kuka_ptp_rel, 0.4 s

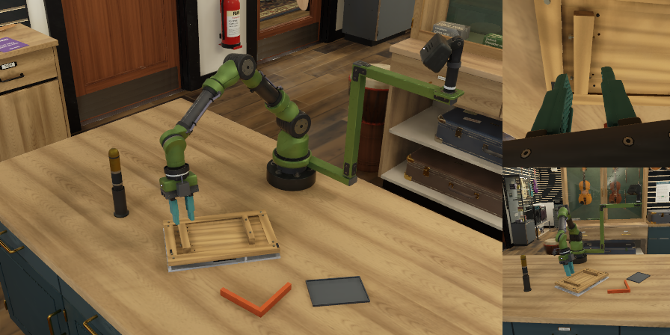R joints 13 37 18 85 -17 64 -88, 499 40 100, 7 20 -98, -95 31 0, 33. Camera 1329 1145 1051, -61 -61 -50, -71 70 0

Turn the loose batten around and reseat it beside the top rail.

PTP_REL {A1 11.03, A2 -0.42, A3 7.25, A4 7.73, A5 16.68, A6 -12.78, A7 -3.19}
